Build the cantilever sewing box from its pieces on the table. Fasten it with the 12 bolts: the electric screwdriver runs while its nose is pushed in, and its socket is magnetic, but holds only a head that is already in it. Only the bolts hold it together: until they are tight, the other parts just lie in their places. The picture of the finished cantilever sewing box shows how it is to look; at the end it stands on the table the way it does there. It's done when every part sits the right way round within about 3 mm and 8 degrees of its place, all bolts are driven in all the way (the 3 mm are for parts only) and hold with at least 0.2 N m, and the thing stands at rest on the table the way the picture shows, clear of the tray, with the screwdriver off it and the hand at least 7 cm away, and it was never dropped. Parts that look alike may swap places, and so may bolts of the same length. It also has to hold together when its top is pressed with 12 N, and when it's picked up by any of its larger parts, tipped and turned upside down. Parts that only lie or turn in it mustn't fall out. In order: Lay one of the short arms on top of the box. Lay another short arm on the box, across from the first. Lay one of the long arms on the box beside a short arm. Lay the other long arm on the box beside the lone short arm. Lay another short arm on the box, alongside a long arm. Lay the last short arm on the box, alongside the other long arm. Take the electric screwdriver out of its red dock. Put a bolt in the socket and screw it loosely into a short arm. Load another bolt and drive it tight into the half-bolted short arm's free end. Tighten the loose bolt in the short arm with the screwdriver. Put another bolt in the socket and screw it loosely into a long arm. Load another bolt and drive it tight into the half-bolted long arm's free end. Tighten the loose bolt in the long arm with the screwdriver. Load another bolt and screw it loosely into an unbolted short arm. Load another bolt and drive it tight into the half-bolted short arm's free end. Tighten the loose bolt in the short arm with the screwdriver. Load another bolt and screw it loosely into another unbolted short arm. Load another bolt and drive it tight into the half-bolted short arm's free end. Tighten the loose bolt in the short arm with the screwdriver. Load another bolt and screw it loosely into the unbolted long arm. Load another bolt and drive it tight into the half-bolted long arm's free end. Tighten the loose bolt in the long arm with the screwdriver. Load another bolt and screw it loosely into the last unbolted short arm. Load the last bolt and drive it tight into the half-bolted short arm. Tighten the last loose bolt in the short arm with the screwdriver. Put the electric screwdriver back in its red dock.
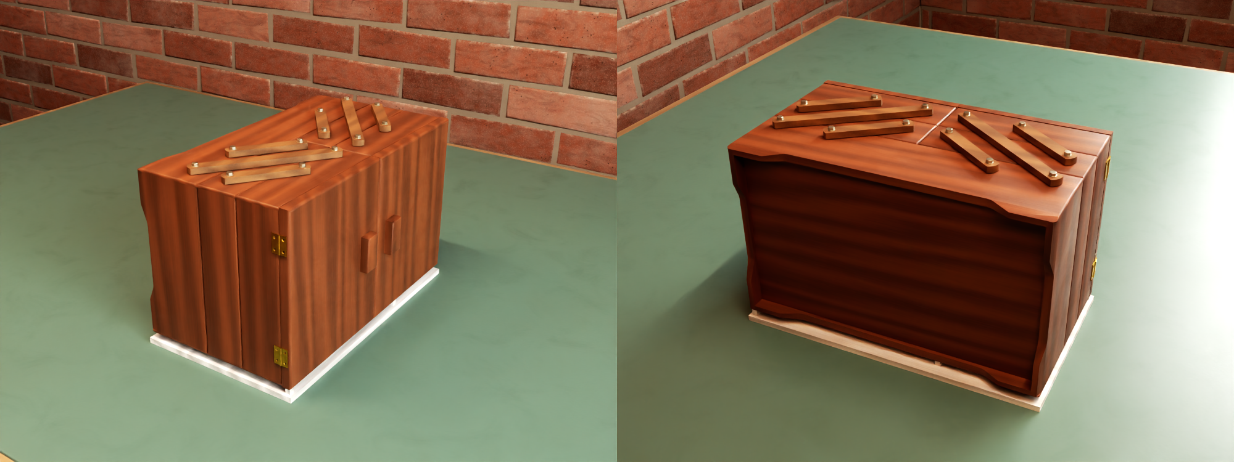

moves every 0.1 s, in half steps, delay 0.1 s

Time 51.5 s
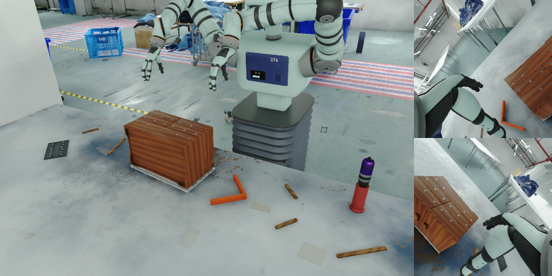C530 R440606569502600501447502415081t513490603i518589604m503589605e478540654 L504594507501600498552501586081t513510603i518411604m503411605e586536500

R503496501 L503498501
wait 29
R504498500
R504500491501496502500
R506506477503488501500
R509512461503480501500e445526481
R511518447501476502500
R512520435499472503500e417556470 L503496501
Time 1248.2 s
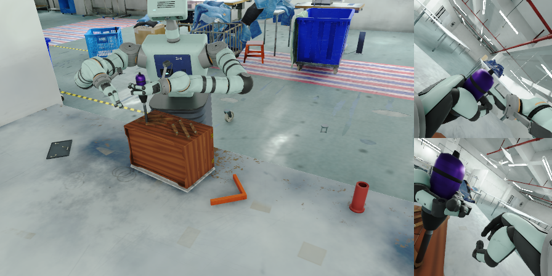C530 R417619511543589483526470408004t515527591i515552592m505536562e355616597 L422601525401496511511497599000t511463596i517474597m505463568e533620575

L500506502
hold
L500504502
hold
hold
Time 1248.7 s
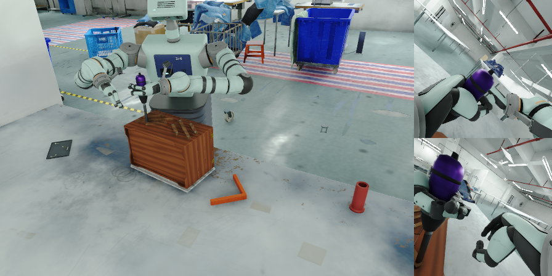C530 R417619511543589483526470408004t515527591i515552592m505536562e355616597 L422602525401496511511497599000t511463596i517474597m505463568e533620575

hold
hold
Lt514484493i503516488
hold
hold
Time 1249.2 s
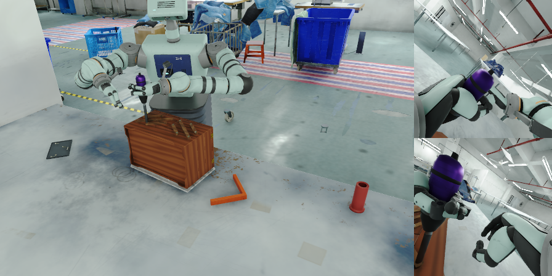C530 R417619511543589483526470408004t515527591i515552592m505536562e355616597 L422602525401496511511497599000t511462596i517473598m505463568e533620575

Li504518485
hold
hold
Lt514485493i503517486
Li503516487
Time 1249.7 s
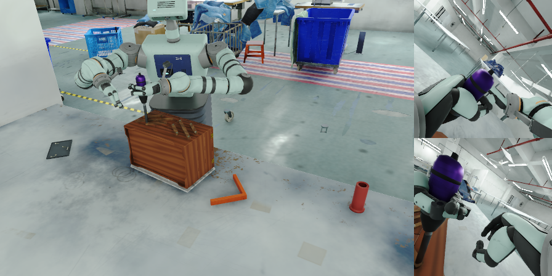C530 R417619511543589483526470408004t515527591i515552592m505536562e355616597 L422602525401496511511497599000t511463596i517474597m505463568e533620575

hold
hold
hold
hold
hold
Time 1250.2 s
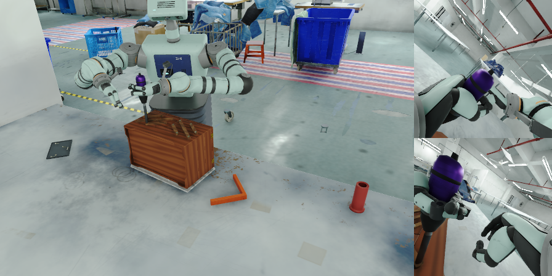C530 R417619511543589483526470408004t515527591i515552592m505536562e355616597 L422602525401496511511497599000t511463596i517474597m505463568e533621575

hold
hold
hold
hold
hold
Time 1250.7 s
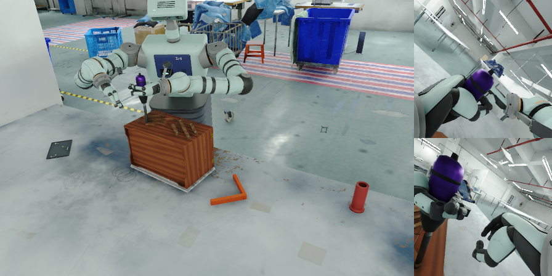C530 R417619511543589483526470408004t515527591i515552592m505536562e355616597 L422602525401496511511497599000t511463596i517474597m505463568e533621576

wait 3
Rt500499500i500501500
R490502509500504500500 L502498502
R477508517502510500500 L502494502
R460518530504516500500 L500490502e498494498
R442526543506524498500 L500486504
R431532554506530498500 L500482506
